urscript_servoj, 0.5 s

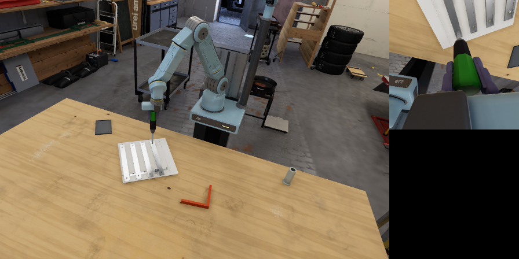R joints 23 30 -11 121 3 34 -82, 423 -226 963, 1 0 -100, 51 -86 1, 33. Torso joints 576. Base. Camera 1406 257 1691, -79 -20 -58, -33 93 12
servoj([0.4099, 0.5276, -0.1883, 2.1159, 0.0508, 0.5851, -1.4398])
rq_move(140)
set_torso([0.576])
set_base([0.000, 0.000, 0.0000])

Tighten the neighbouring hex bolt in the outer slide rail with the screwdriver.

servoj([0.4105, 0.5472, -0.1872, 2.1095, 0.0516, 0.5806, -1.4367])
rq_move(254)
